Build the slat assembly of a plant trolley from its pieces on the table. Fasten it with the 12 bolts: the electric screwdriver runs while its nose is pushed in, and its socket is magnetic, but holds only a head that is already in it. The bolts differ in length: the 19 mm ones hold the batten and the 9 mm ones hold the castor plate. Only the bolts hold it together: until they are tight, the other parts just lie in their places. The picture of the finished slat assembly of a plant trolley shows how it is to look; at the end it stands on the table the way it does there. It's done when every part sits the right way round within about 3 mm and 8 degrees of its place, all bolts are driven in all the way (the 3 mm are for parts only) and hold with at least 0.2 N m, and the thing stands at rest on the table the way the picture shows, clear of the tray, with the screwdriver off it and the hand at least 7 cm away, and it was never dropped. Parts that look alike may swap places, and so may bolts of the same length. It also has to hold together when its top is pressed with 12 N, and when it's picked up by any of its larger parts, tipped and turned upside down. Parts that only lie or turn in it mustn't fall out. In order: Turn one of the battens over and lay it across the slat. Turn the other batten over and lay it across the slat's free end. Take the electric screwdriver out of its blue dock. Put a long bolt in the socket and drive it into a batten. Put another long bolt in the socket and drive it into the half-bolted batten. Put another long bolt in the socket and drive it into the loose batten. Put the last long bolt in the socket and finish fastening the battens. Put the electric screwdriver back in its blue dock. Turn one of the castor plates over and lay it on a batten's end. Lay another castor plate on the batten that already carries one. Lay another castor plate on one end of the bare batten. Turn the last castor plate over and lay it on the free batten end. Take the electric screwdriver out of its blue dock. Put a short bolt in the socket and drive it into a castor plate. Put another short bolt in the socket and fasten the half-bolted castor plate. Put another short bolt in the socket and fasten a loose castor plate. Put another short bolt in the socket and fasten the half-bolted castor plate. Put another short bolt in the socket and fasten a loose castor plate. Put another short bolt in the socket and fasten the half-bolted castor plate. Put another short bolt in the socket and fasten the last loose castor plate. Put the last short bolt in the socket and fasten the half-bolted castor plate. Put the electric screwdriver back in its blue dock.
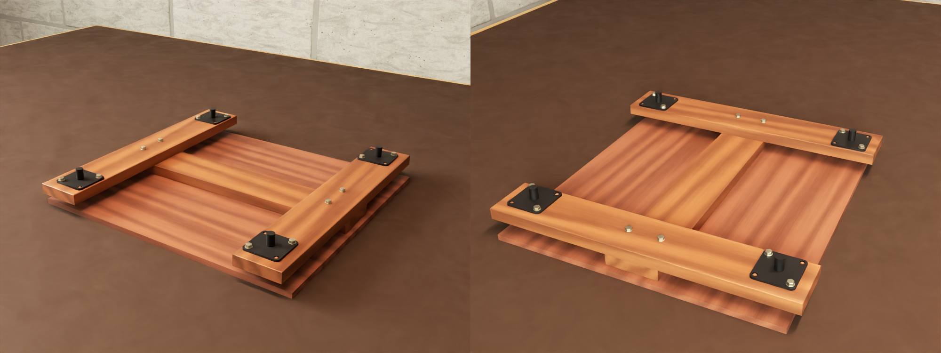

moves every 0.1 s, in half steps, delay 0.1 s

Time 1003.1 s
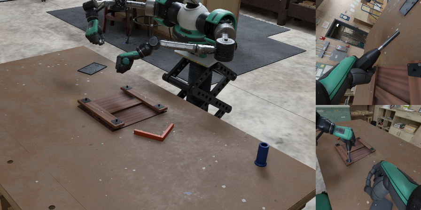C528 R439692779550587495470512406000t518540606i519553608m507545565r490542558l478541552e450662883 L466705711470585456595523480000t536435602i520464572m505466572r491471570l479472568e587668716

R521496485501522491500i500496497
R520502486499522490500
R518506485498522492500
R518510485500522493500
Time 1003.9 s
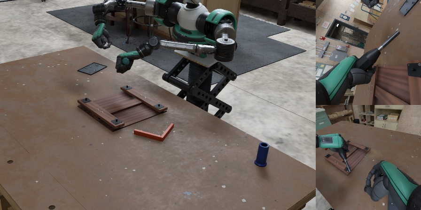C528 R448695771556580479443519420000t518540606i519553608m507545565r490542558l478541552e450662885 L466705711470585456595523480000t536435602i520464572m505466572r491471570l479472568e587668716

R520522486498522492500i501496497
R520528486501522491500
R521530485501522491500
R521530485500522493500
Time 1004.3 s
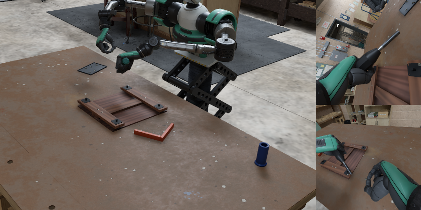C528 R452700768557576469432522430000t518540606i519553608m507545565r490542558l478541552e450662885 L466705711470585456595523480000t537435603i520464572m505466572r491471570l479472568e587668716

R521530485500522493500
R523528486501522491500
R524530487499522490500
R523530486498522492500
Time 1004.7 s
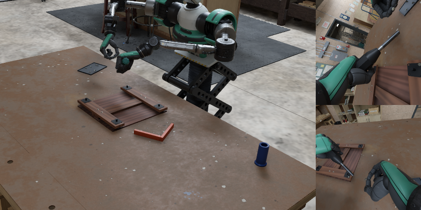C528 R456706764556573460423527442000t518540606i519553608m507545565r490542558l478541552e450663884 L466705711470585456595523480000t537435603i520464572m505466572r491471570l479472568e587668716

R523532486500522493500e498500485 Lt497491493
R523530486500524493500
R521528485501524491500
R520522482500520493500
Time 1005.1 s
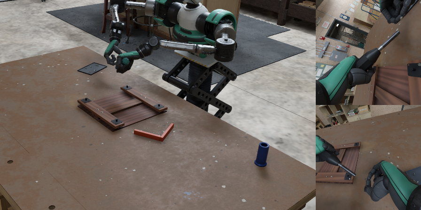C528 R461713760553569451417531455000t518540606i519553608m507545565r490542558l478541552e449664881 L466705711470585456595523480000t537434601i520464572m505466572r491471570l479472568e587668716

R517510480499514495500
R513500475499508497500
R510488468501504498500 Lt497492495
R507486474
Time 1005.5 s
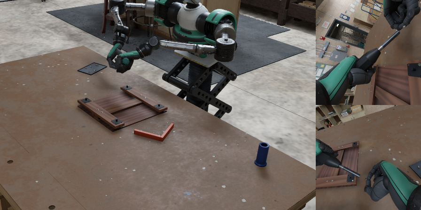C528 R464715755551567446414534462000t518540606i519553608m507545565r490542558l478541552e449665876 L466705711470585456595523480000t537434601i520464572m505466572r491471570l479472568e587668716

Lt497492496
R500494500
hold
hold
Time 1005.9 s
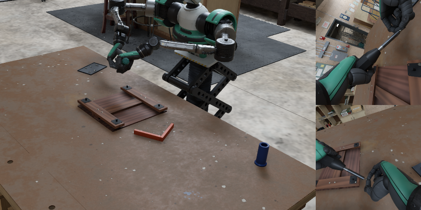C528 R464713753551567446414535463000t518540606i519553608m507545565r490542558l478541552e449665872 L466705711470585456595523480000t536435602i520464572m505466572r491471570l479472568e587668716

hold
R502500501
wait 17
Lt498491494
hold
R500496500499498497500
R501494498500498496500
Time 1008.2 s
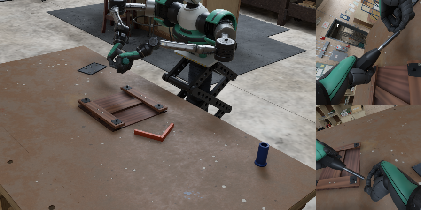C528 R464713753551567446414535463000t518540606i519553608m507545565r490542558l478541552e449665872 L466705711470585456595523480000t537435602i520464572m505466572r491471570l479472568e587668716

R501496498500498496500
R501496498502498497500t500502499
hold
hold
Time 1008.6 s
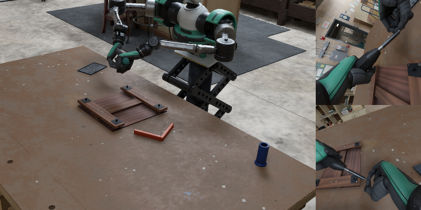C528 R464713752554566447416538461000t518540606i519553608m507545565r490542558l478541552e449665872 L466705711470585456595523480000t537435602i520464572m505466572r491471570l479472568e587668716

hold
hold
Lt497491495
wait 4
R503500502 Lt497491494
R503502502
hold
Lt497491494
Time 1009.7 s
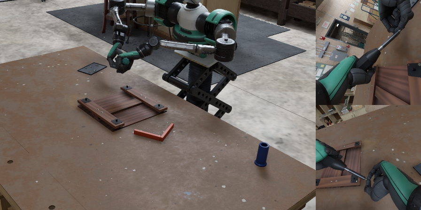C528 R465713752554566448416538461000t518540606i519553608m507545565r490542558l478541552e449665872 L466705711470585456595523480000t537435602i520464572m505466572r491471570l479472568e587668716

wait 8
R500498500
hold
hold
R502498501
hold
hold
hold
hold
hold
hold
hold
R501498498
R500498496
R502498497500498496500
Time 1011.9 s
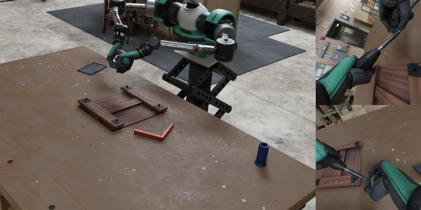C528 R465713752554566448416538461000t518540606i519553608m507545565r490542558l478541552e449665872 L466705711470585456595523480000t537435602i520464572m505466572r491471570l479472568e587668716

R501498498501496494500
R501498498498502503500e499492497
R503498499497506512500
R504496500499504506500
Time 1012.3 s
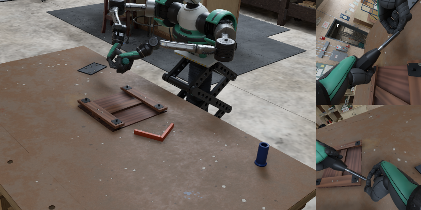C528 R465713751555565448417539461000t518540606i519553607m507545565r490542558l478541552e449664871 L466705711470585456595523480000t537435602i520464572m505466572r491471570l479472568e587668716

R502494501499498497500
hold
R498502503
R500502504
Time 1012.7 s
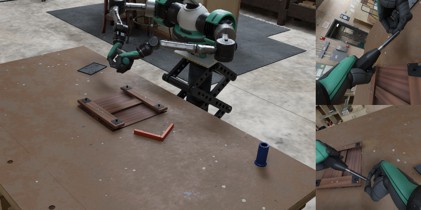C528 R465712751554566447416537461000t517540606i519553607m507545565r490542558l478541552e449664871 L466705711470585456595523479000t537435602i520464572m505466572r491471570l479472568e587669716

R501502505
R502502508
R501504510t500503499
R499502509
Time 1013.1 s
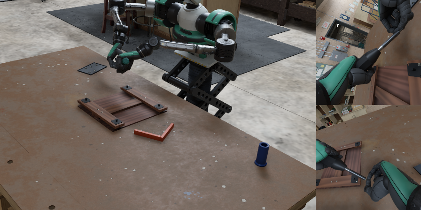C528 R465713752554566447416537461000t518540606i519552607m507545565r490542558l478541552e449664872 L466705711470585456595523480000t537435602i520464572m505466572r491471570l479472568e587669716

R499502506t500503498i500498499
R500502504
R502498501
hold
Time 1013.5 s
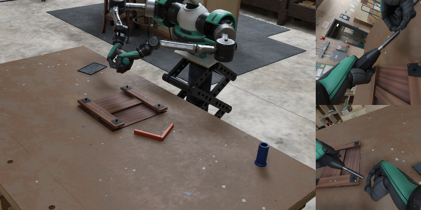C528 R464714753554566447416537461000t518541605i519552607m507545565r490542558l478541552e449664873 L466705711470585456595523480000t537435602i520464572m505466572r491471570l479472568e587669716

hold
hold
hold
hold
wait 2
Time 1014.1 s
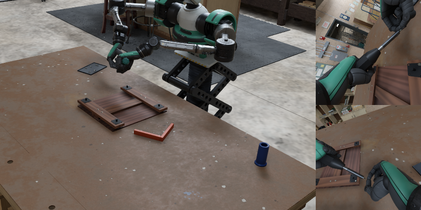C528 R464714753554566447416537461000t518541605i519552607m507545565r490542558l478541552e449664873 L466705711470585456595523480000t537435602i520464572m505466572r491471570l479472568e587669716

hold
hold
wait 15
Lr498490477
hold
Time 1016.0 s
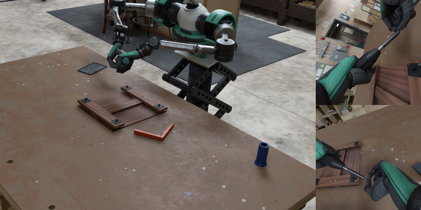C528 R465714753554566447416537461000t518541605i519552607m507545565r490542558l478541552e449664873 L466705711470585456595523480000t537435602i520464572m505466572r491471570l479472568e587669716

hold
hold
hold
hold
hold
Lr499490477
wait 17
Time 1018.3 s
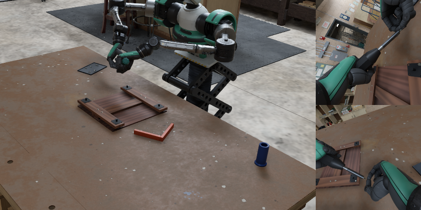C528 R465714753554566447416537461000t518541605i519552607m507545565r490542558l478541552e449664873 L466705711470585456595523480000t537435602i520464572m505466572r491471570l479472568e587669716

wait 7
Lr499490477
hold
hold
hold
hold
hold
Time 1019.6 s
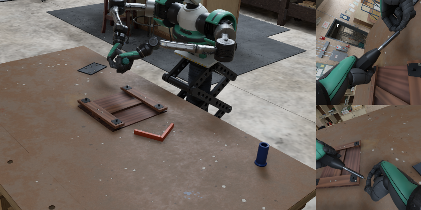C528 R465714753554566447416537461000t518541605i519552607m507545565r490542558l478541552e449664873 L466705711470585456595523480000t537435602i520464572m505466572r491471570l479472568e587669716

hold
hold
hold
hold
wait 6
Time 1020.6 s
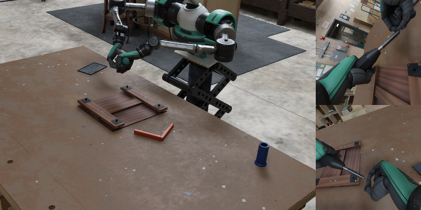C528 R465714753554566447416537461000t518541605i519552607m507545565r490542558l478541552e449664873 L466705711470585456595523480000t537435602i520464572m505466572r491471570l479472568e587669716

hold
hold
hold
hold
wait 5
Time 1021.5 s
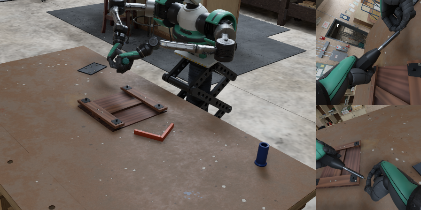C528 R465714753554566447416537461000t518541605i519552607m507545565r490542558l478541552e449664873 L466705711470585456595523480000t537435602i520464572m505466572r491471570l479472568e587669716

hold
hold
hold
hold
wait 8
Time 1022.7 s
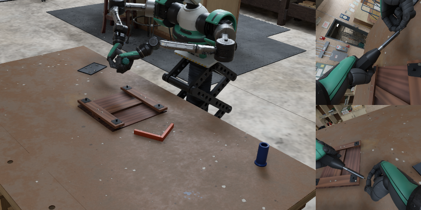C528 R465714753554566447416537461000t518541605i519552607m507545565r490542558l478541552e449664873 L466705711470585456595523480000t537435602i520464572m505466572r491471570l479472568e587669716

hold
hold
hold
hold
hold
hold
hold
hold
hold
hold
Ll498487478
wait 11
Ll499487477
hold
hold
hold
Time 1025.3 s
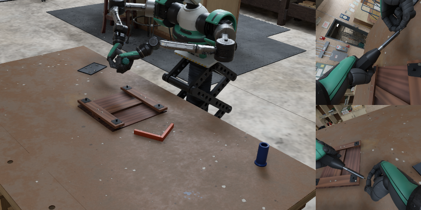C528 R465714753554566447416537461000t518541605i519552607m507545565r490542558l478541552e449664873 L466705711470585456595523480000t537435602i520464572m505466572r491471570l479472568e587669716

hold
hold
hold
hold
hold
hold
Ll498487478
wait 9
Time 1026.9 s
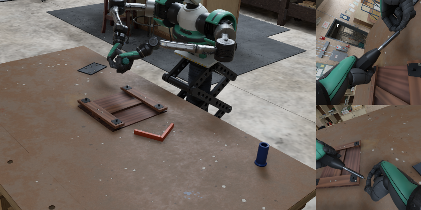C528 R465714753554566447416537461000t518541605i519552607m507545565r490542558l478541552e449664873 L466705711470585456595523480000t537435602i520464572m505466572r491471570l479472568e587669716

hold
hold
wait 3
Lm500490480
Ll498487477
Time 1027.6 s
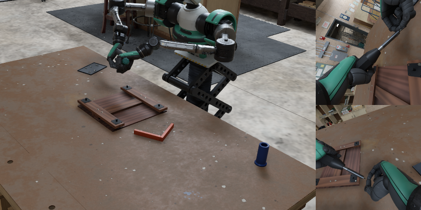C528 R465714753554566447416537461000t518541605i519552607m507545565r490542558l478541552e449664873 L466705711470585456595523480000t537435602i520464572m506466572r491471570l479473568e587669716

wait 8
R500502504 L502492497
R496508519t500500499i500501500m500500502r500500502l501500501 L507484485500500500500
R489514531501498503500t500497500i499504501m500498504r500499504l501497503 L509474477494500499500
R472512539502488508500t500495501i499506501m500499508r501498505l500499504 L509472489479500497500
R453510544502478515500r501497504l500499503 L507472504465502493500
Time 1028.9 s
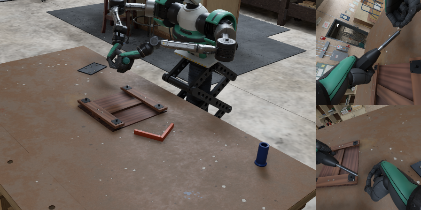C528 R464715756554566447416537461000t518541605i519552606m507544566r490542559l479541553e449665876 L466703709470584455595523480000t537435602i520464572m506466572r491471570l479473568e588668716

R439512552502470520500m500500505r500499503 L504472512454502491500
R433514558502466524500r500500502l500500502 L503470514451502492500
R427514559503464525500l500500502e508500542 L505470515450502491500
R426514558502464527500r500501501 L505470515450500491500l499487477
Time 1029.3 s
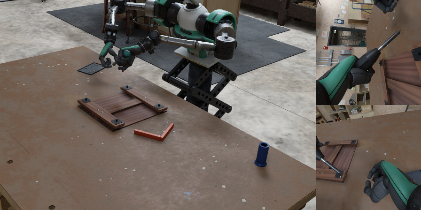C528 R451719767553574459421526445000t518537606i518558608m507543574r490539564l479540557e450666886 L468697709474568431596510473000t537435602i520464572m506466572r491471570l479473568e586665716

R424514557502462527500r500501501l500500501 L506470513450500491500e479482504
R426516558505462526500r500501501 L506470513451502492500
R426512561505464526500l500499501 L507472511452502490500
R426512561502464527500 L507478511454500491500
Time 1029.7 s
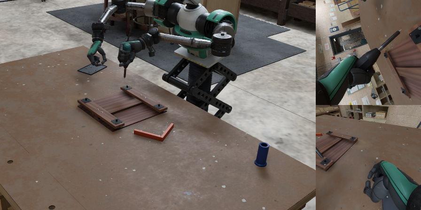C528 R435722780547585475434514426000t517536606i518558608m507543574r490540565l478540559e451668892 L469690710477539411596493472000t537435602i520464572m506466572r491471570l479472568e582663717

R425512560502462527500 L507486509460500492500
R425516560502462527500e501504503 L503498507469500493500
R426516558503464525500 L502516504483500497500l498487477
R430516554503468525500 L502524501e496506502
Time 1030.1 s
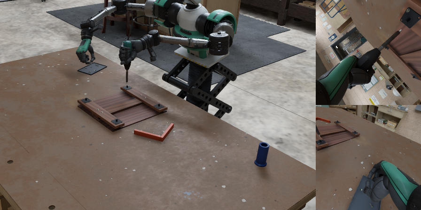C528 R419726793535593487454505411000t517536606i518558608m507543574r490540566l478539560e452670894 L470686712478512403595479475000t537435602i520464572m506466572r491471570l479472568e579662717

R448520544502474520500 L502516501
R468524530502482513500 L502502501503500499500
R488532516
R497528505501498503500
